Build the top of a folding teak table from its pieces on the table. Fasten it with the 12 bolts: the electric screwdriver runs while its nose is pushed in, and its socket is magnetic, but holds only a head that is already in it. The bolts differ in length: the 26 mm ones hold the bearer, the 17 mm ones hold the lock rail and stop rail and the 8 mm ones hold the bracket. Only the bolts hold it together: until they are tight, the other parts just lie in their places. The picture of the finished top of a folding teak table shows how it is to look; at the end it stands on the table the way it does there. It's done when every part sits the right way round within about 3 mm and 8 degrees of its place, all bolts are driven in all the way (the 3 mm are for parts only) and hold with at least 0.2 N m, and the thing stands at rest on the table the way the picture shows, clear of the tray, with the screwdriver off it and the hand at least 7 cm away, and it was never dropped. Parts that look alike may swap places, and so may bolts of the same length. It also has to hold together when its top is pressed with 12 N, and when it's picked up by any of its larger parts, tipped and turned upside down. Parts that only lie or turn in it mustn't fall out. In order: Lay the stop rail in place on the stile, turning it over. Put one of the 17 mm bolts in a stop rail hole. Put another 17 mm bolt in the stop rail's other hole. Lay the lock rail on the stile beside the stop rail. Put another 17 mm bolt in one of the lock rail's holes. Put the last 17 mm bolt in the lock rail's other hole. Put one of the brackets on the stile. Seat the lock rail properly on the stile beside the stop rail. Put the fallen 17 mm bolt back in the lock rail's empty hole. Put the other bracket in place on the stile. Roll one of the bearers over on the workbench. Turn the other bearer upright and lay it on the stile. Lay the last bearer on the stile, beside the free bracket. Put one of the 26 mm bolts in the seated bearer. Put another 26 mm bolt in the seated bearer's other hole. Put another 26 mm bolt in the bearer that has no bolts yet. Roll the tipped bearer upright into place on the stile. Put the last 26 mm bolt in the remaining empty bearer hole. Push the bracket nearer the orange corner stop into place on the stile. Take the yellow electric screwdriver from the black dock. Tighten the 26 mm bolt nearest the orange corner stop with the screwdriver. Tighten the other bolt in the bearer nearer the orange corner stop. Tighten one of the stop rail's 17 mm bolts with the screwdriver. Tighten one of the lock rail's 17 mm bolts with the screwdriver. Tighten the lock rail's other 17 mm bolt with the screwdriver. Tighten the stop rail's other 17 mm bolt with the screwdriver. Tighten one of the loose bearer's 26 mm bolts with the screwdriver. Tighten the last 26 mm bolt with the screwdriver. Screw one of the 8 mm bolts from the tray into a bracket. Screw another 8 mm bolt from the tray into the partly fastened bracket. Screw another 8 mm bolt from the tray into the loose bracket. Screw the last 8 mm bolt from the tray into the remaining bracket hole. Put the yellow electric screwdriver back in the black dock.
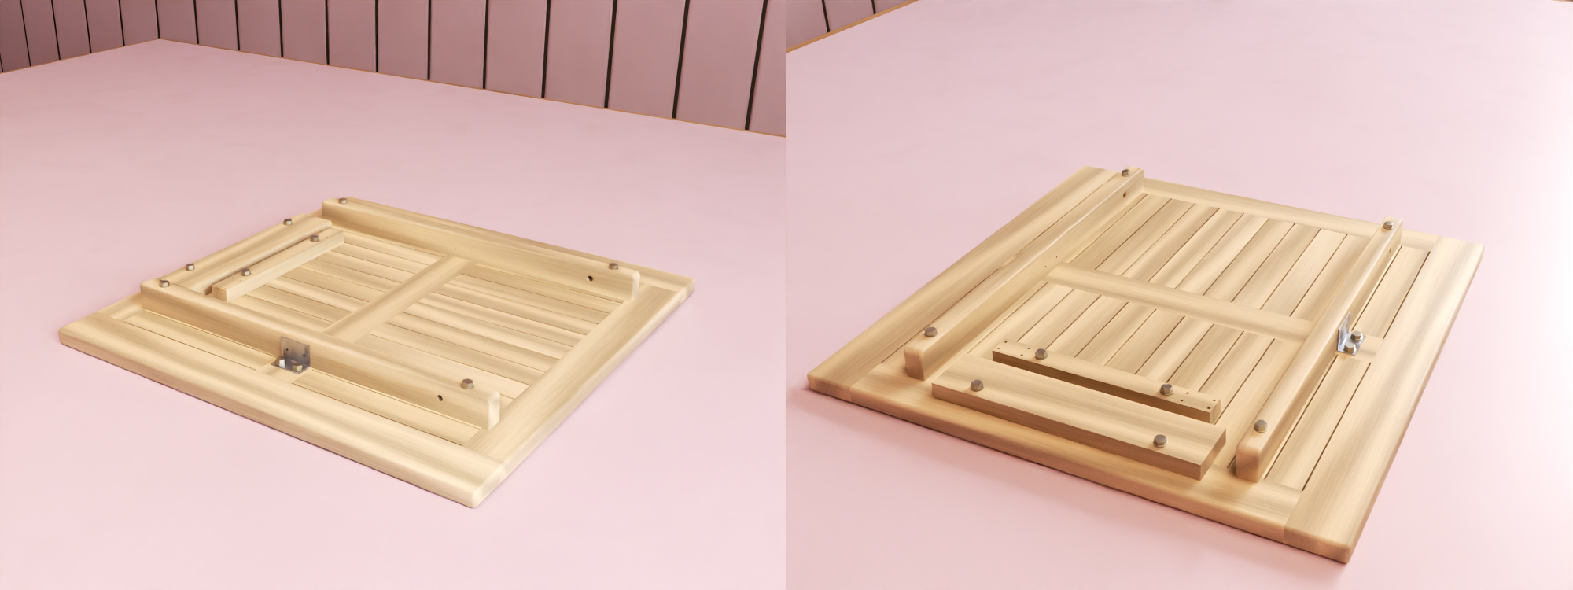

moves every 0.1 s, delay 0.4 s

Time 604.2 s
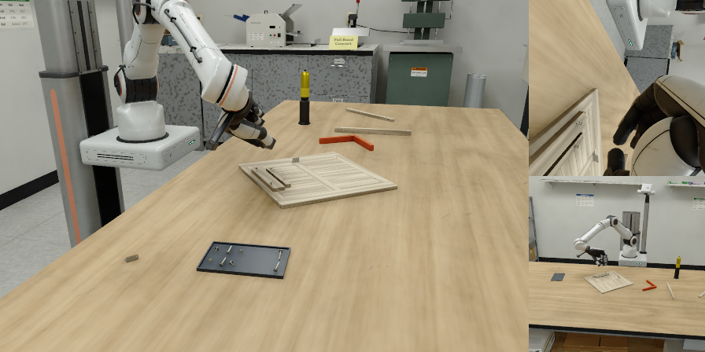C520 R496578519565564542443504582000t524552654i526581657m509562605r486557593l470555584e428493549

B466444500
B466444500
B468446500
B470449500
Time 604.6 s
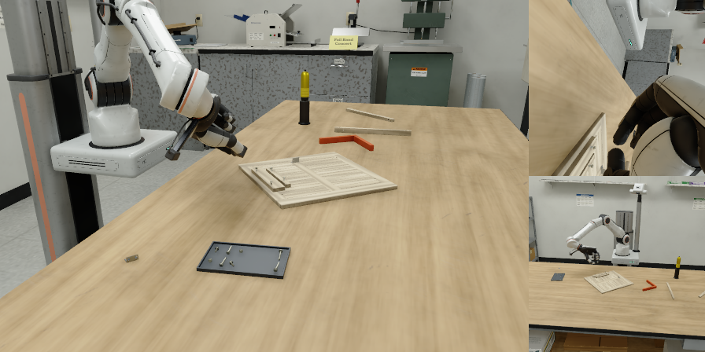C520 R478579503565564542443504582000t524552654i526581657m509562605r486557593l470555584e410493533

B473455500
B477462500
B482470500
B487478500
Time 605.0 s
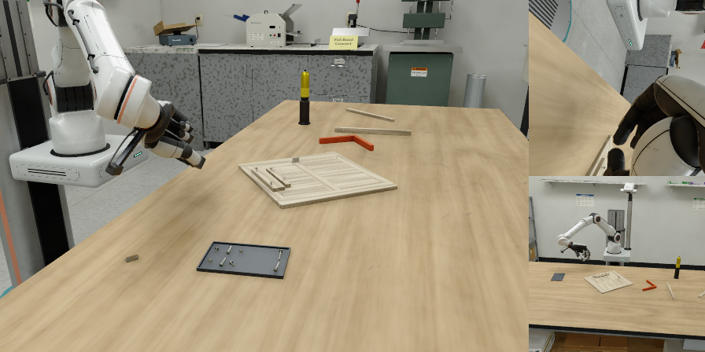C520 R456579484565563542443504582000t524552654i526581657m509562605r486557593l470555584e388493514

B492487500
hold
hold
hold
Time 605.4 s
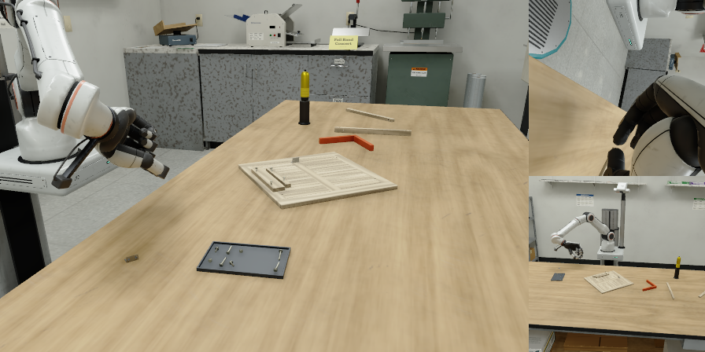C520 R441578470565563542443504582000t524552654i526581657m509562605r486557593l470555584e373493501

hold
hold
hold
hold
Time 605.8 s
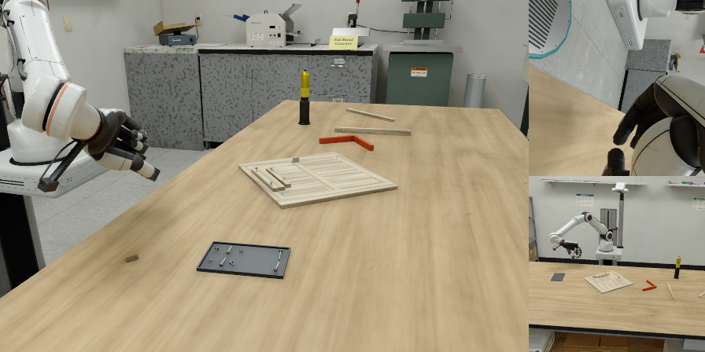C520 R438578468565563542443504582000t524552654i526581657m509562605r486557593l470555584e371493498

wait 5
Rt500498504i499504505
Rt500484515i496520517
Rt500463523i495545522
Rt498445518i496553515
Rt500450506i500544502
Rt498468497i501523496
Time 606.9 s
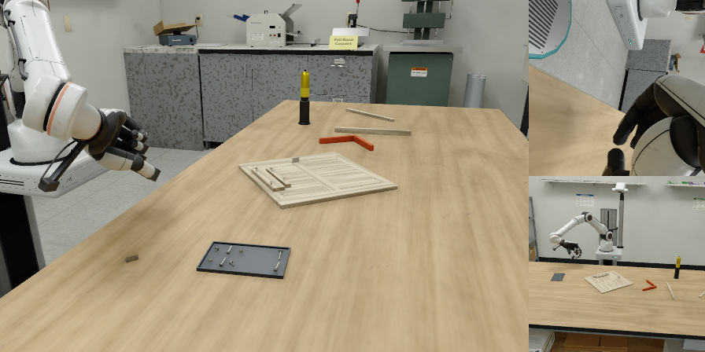C520 R438579468565563542443504582000t524552654i526581657m509562605r486557593l470555584e371493498

hold
Rt498495499
hold
hold
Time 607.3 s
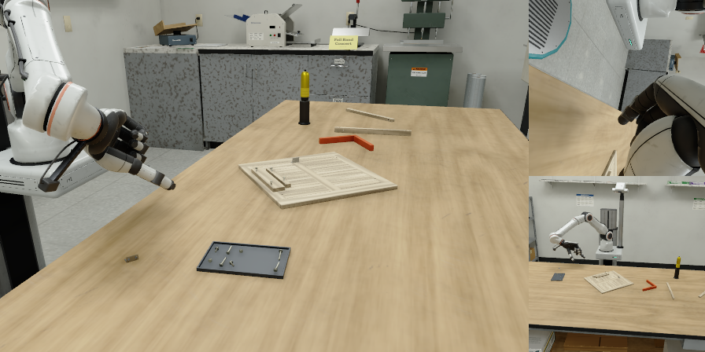C520 R438579468565563542443504582081t523498678i520640679m509562605r486557593l470555584e371493498

hold
Rt500508501i500497500
R500499500499499498500t500514501i500492500
R501499500498497495500t500515501i500491500
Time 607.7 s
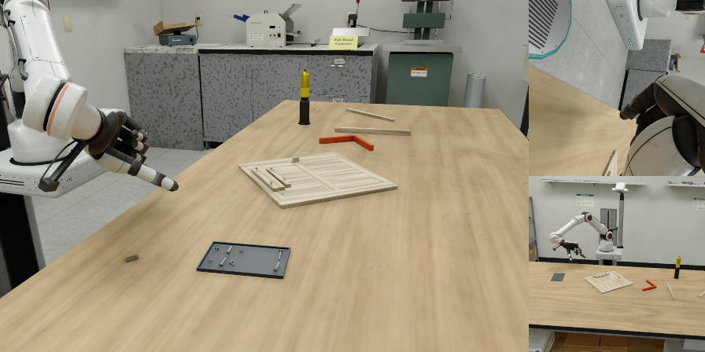C520 R438579468565563542443504582097t521484675i521644678m509562605r486557593l470555584e371493498

R502499499497496492500t500513500i500493499
R503499497495494490500t500513500i500492499
R504499496494493488500t500513500i500489500
R505499496494492486500t500513500i500489500
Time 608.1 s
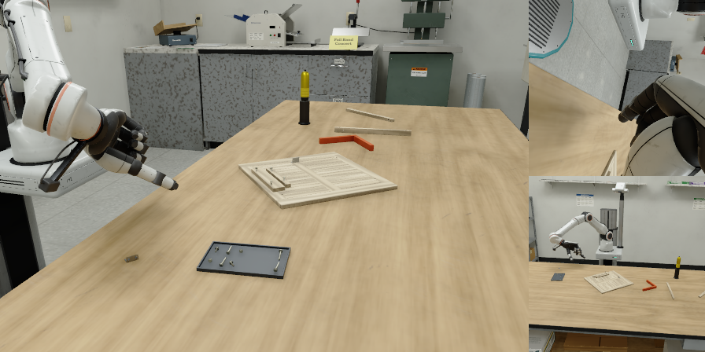C520 R439578468566562542442506581083t521495677i521636679m509562605r486557593l470555584e371493498

R504499496493491485500t500511500i500488500
R504498496493491485500t500510500i500489500
R503498497493492486500t500509500i500488500
R504498497493492486500t500509500i500488500
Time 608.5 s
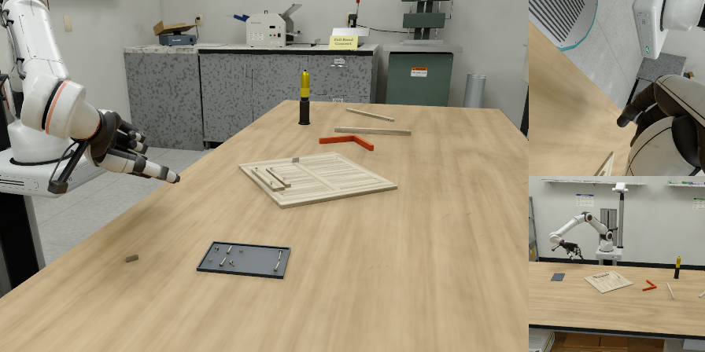C520 R441578466571554545437521575061t521511677i521625678m509562605r486557593l470555584e370493498

R504497497492491486500t500509500i500488500
R503498497492491487500t500509500i500488500
R503497497492491486500t500509500i500494500
R503497497492491486500t500503500i500494500
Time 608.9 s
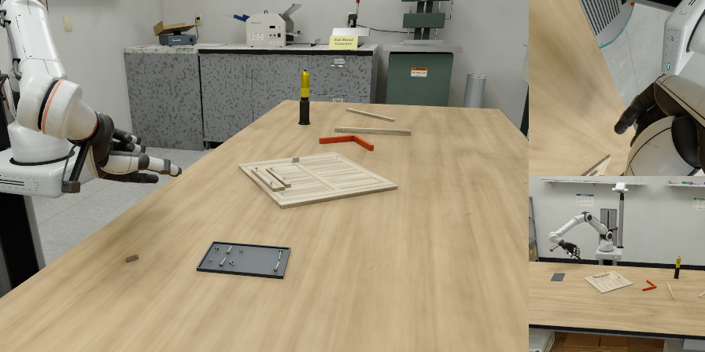C520 R443577465575542550435543562041t521523677i521610678m509562605r486557593l470555584e370493498

R503497497492492487500t500503500
R502498497492492487500t500500499
R501498497492491487500t500505499i500494499m500500498r500500499l500500499
R502497497492491487500t501509499i501491498m500499495r500500496l500500496
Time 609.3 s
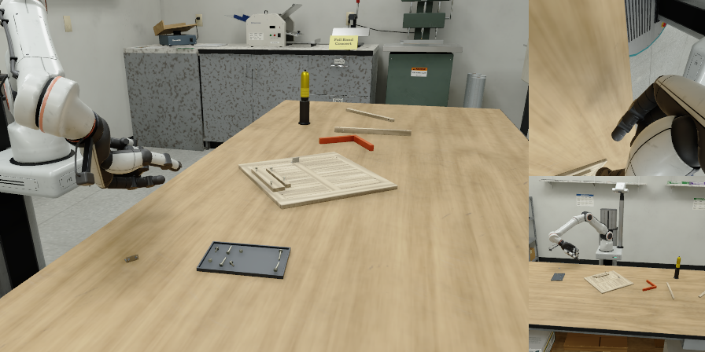C520 R445576463576533556437561549026t521533677i522598678m509562605r486557593l470555584e369492499

R502497497492491487500t501510499i501490498l501501496
R501497497492490488500t500499501i499504501m500500499r500500499l501500500
R501497497491490488500m500500503r500500503l500500503
R501498498491491488500i499507501
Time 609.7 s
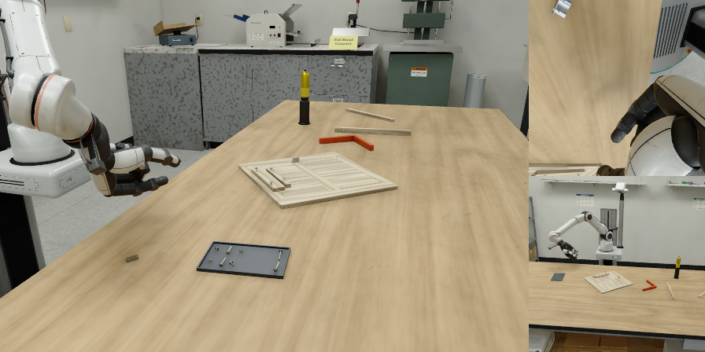C520 R446575462573524565447579530019t521537676i522593678m509561604r486557593l470555584e369492499

R500498498491491488500m500501503r500500503l499500502
R500498497491491488500l500500501
R500498497491490488500
R500498498491490488500
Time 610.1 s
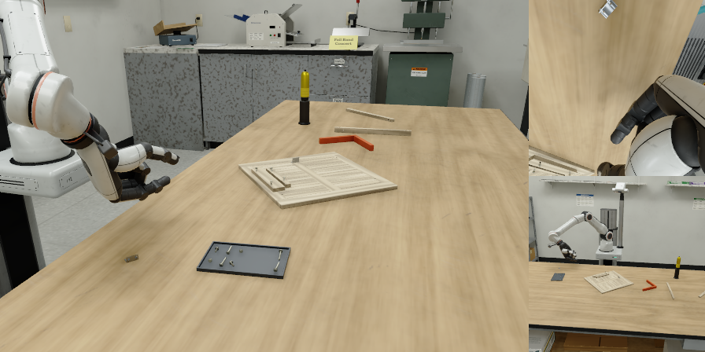C520 R447574461566519573460591512017t522539677i522594678m509561603r486557592l470556583e369492498

R500498498491491489500
R499499497490491489500
R499499497490490489500
R498499497490490489500
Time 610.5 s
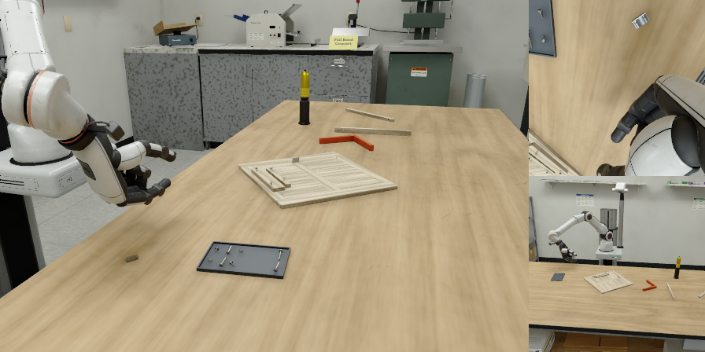C520 R446574460557518580478597494020t521538677i522595678m509562605r486557594l470556584e368492498

R498500497490490490500
R499499497490490490500
R499500497489490490500
R498500496489490490500
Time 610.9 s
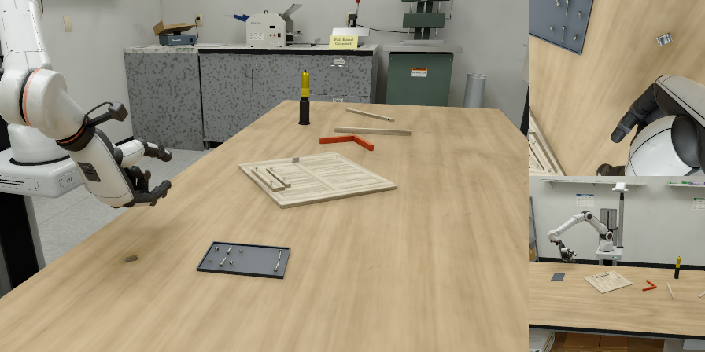C520 R446574458547521586497597478020t521538677i522595678m509562605r486557594l470556584e367491499

R498500495490490490500
R498501495489489490500
R498501495489489491500
R497501495489490491500
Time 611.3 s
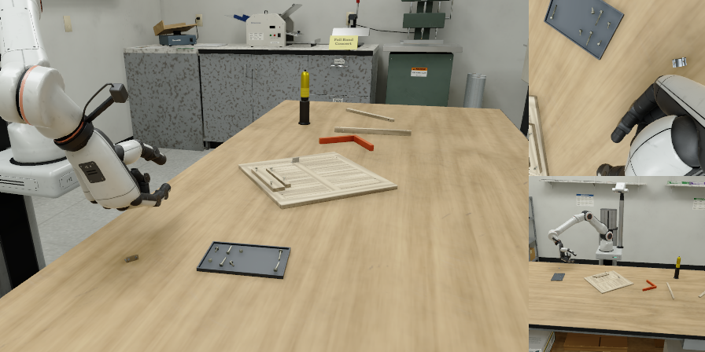C520 R445575457537527589514593465020t521538677i522595678m509562605r486557594l470556584e367491499

R497502495489490491500
R497502494488490491500
R498502493488489492500
R498502493488489492500
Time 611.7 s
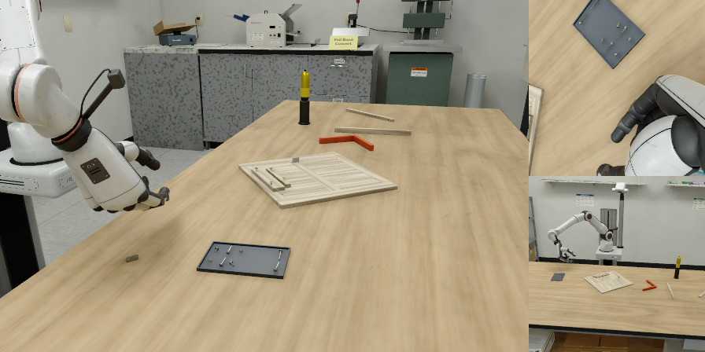C520 R444576454525538589537581454020t521538677i522595678m509562605r486557594l470556584e367491499

R498502493488490492500
R497502492488490493500
R497502492488489493500
R498502491487489493500
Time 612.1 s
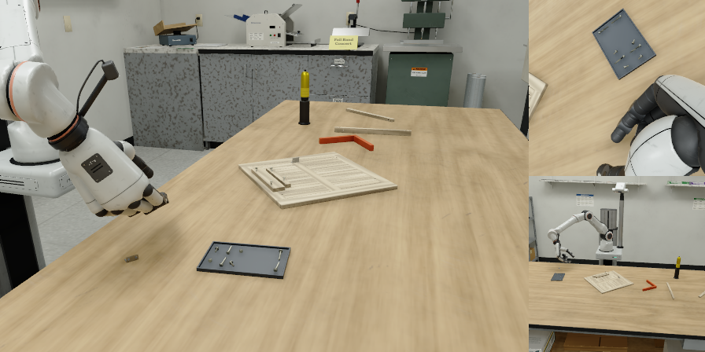C520 R442578450516551584555567449020t521538677i522595678m509562605r486557594l470556584e366490499

R498502490487489493500
R497502491488489494500
R497503490487489494500
R498502489487490494500
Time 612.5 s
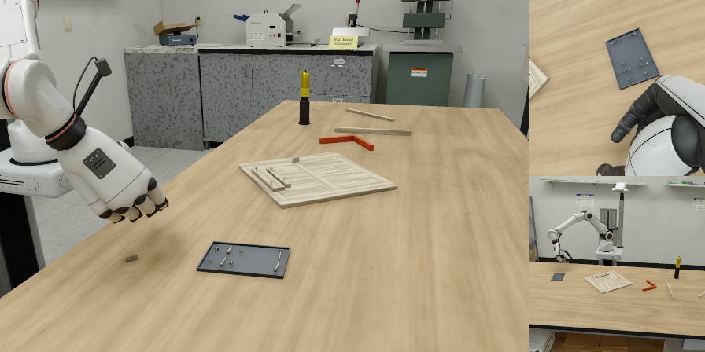C520 R441580446508565576570550449020t521538677i522595678m509562605r486557594l470556584e366490499

R498502489487490494500
R498502488486489495500
R497502488486489495500
R497501487486489495500
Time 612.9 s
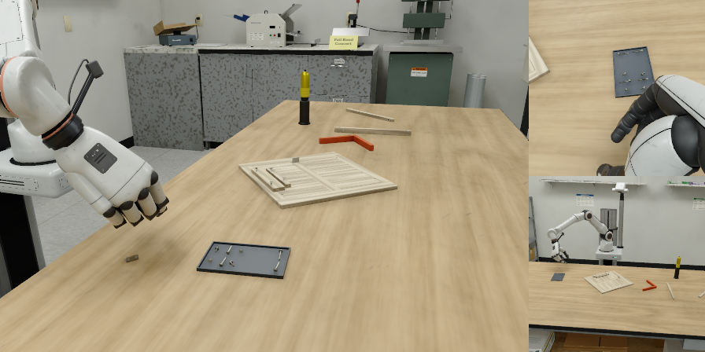C520 R440582441503576565581535454020t521538677i522595678m509562605r486557594l470556584e365489499

R497501487486489496500
R498500486486489497500
R498500486486490497500
R498500485486490497500
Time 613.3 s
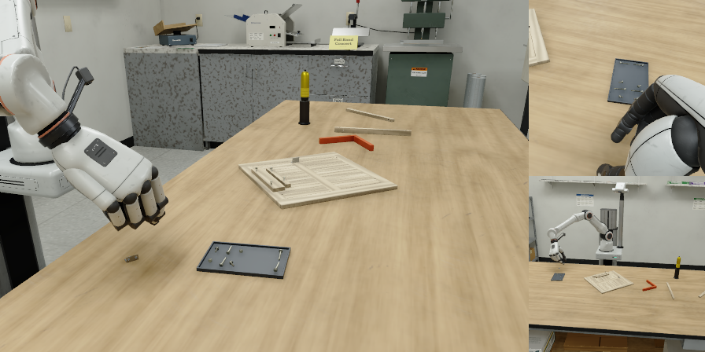C520 R439585433500589546592518464020t521538677i522595678m509562605r486557594l470556584e364489500

R498500484486489497500
R497501484486489497500
R497501486487491498500
R498499489489493498500
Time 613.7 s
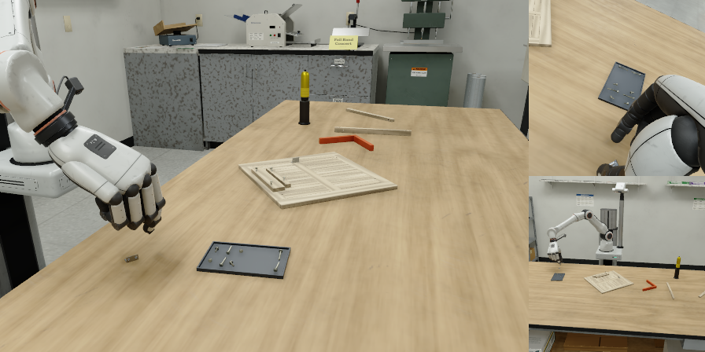C520 R438586426498596528597509476020t521538677i522595678m509562605r486557594l470556584e364488500

R499499493493495499500
R499499496496497500500
hold
hold
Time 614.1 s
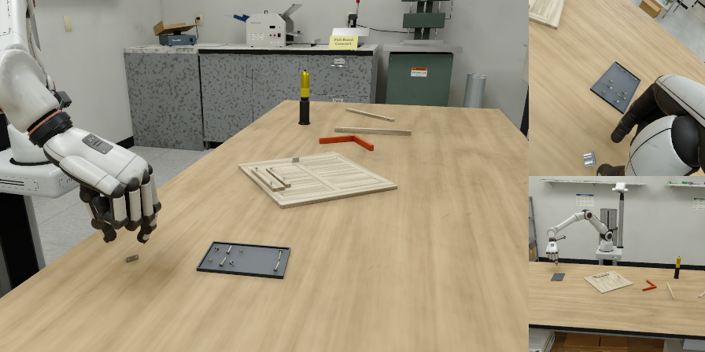C520 R437586417499600506600501492020t521538677i522595678m509562605r486557594l470556584e363488500

hold
hold
hold
hold
hold
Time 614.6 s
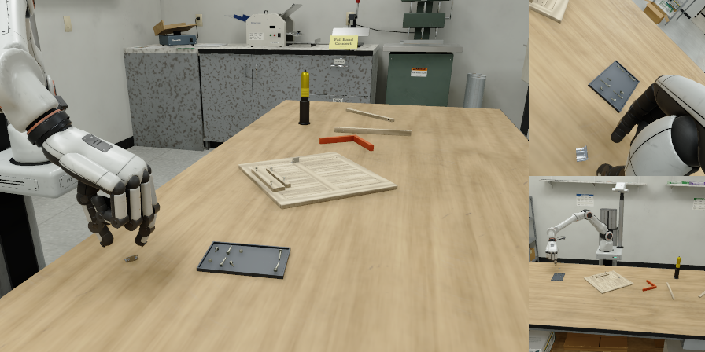C520 R437586415500600501600501496020t522538677i522595678m509562605r486557594l470556584e363488500

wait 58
R499491501
R499477501
R499474501499500499500
R499485501
hold
hold
hold
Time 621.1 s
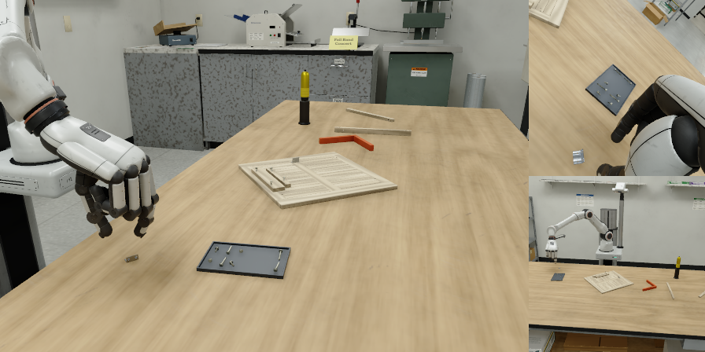C520 R437581415500600500600500496020t521538677i522595678m509562605r486557594l470556584e363487501

hold
B500499500
B500491500
B500476500
B500462500
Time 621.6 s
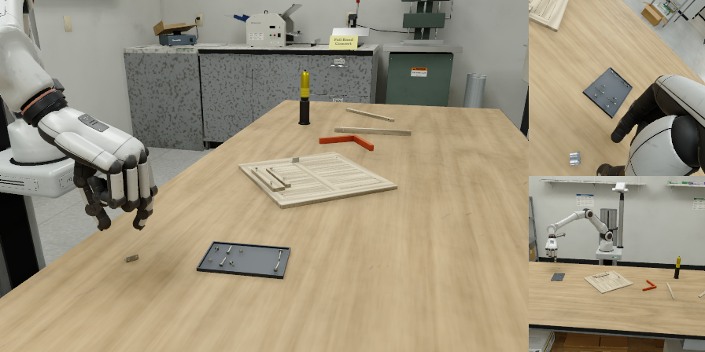C520 R437579415500600500600500496020t521538677i522595678m509562605r486557594l470556584e362486502

B500451500
B500445500
B500443500
B500447500
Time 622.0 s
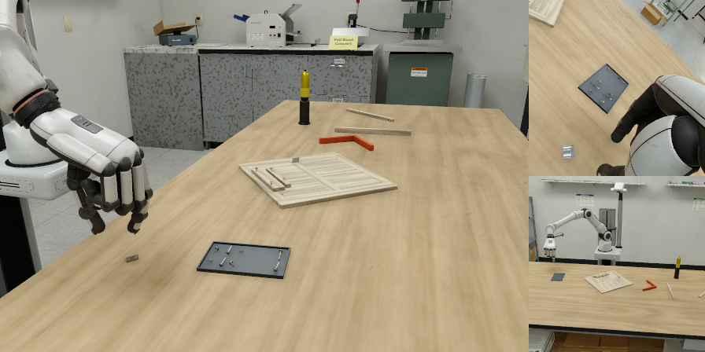C520 R435579409500600499600500496020t522538677i522595678m509562605r486557594l470556584e361486498

B500455500
B500467500
B500482500
hold
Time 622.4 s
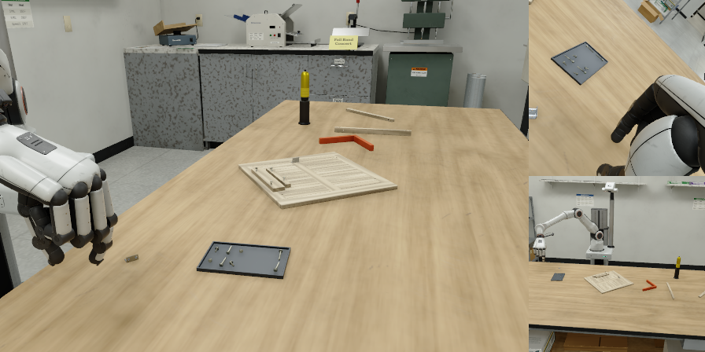C520 R428579386500600500600500496020t522538677i522595678m509562605r486557594l470556584e354486475

hold
hold
hold
hold
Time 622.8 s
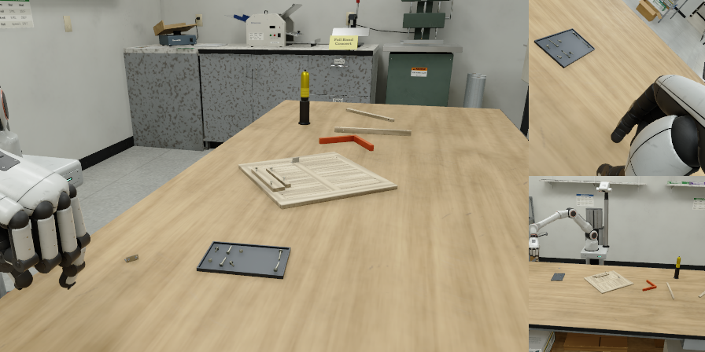C520 R424579374500600501600500496020t521538677i522595678m509562605r486557594l470556584e349486461

hold
hold
hold
hold
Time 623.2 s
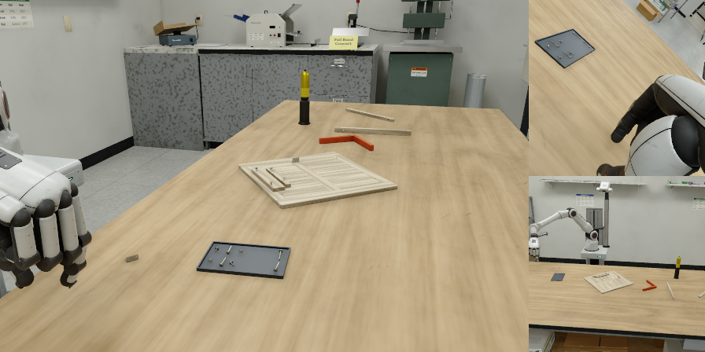C520 R424579375500600500600500496020t522538677i522595678m509562605r486557594l470556584e349486461

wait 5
R499498502
R497495506501502502500
R494490511502504504500
R492485518502506506500
R490482523503509508500
R489481527504511510500
R489481529503512512500
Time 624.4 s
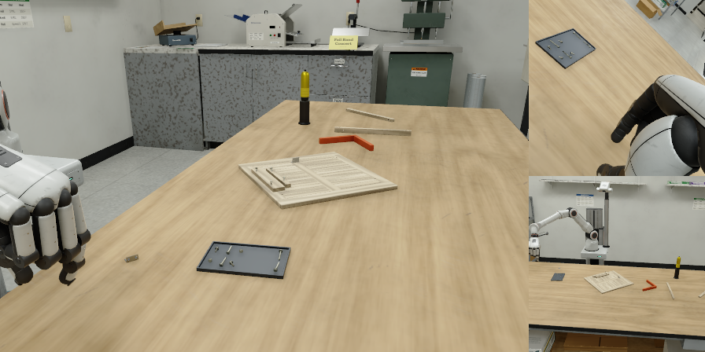C520 R424578376498600501600502494020t522538677i522595678m509562605r486557594l470556584e349485462

R489483527502513512500
R490485526501514512500
R491488524500514511500
R492490523499514510500
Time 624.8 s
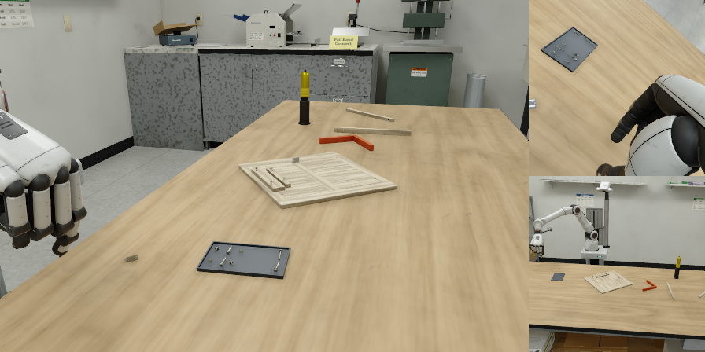C520 R418571386487599507597515480020t522538677i522595678m509562605r486557594l470556584e348478471

R492491522498514509500
R493493521496515509500
R495495520494515508500
R498498519493515506500
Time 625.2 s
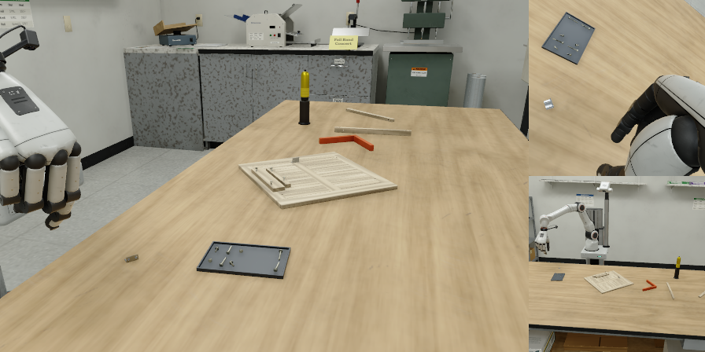C520 R414565397473596512587529460020t522538677i522595678m509562605r486557594l470556584e346472482

R500500518491514503500
R503503517490513501500
R506506516489513499500
R510511515489512496500
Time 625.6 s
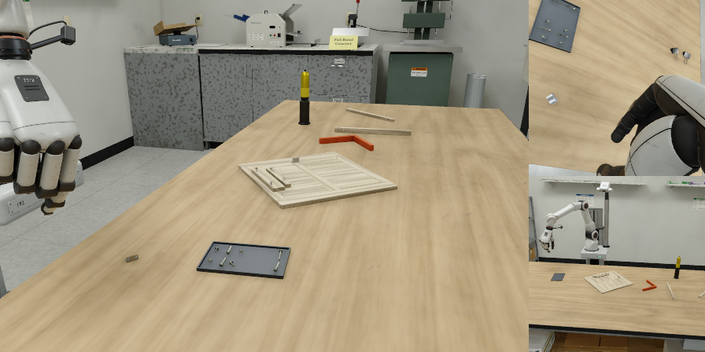C520 R411563406466593513571535439020t522538677i522595678m509562605r486557594l470556584e344468491

R513515514490510493500
R517519514490509491500
R521523513491508489500
R525527513493506487500
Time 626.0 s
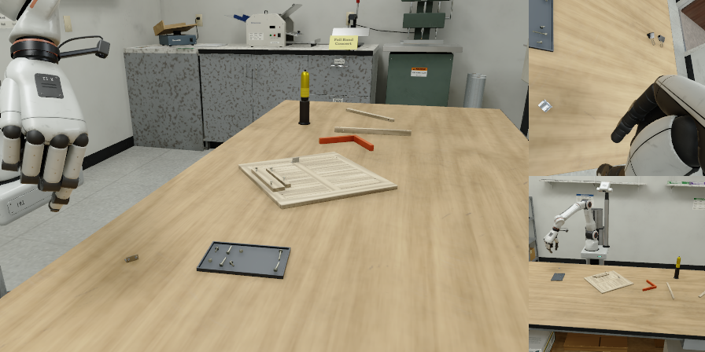C520 R413565412468595506556524421020t522538677i522595678m509562605r486557594l470556584e340465500

R526530511495504487500
R526532510497502487500
R523529507498501489500
R518524505499501491500
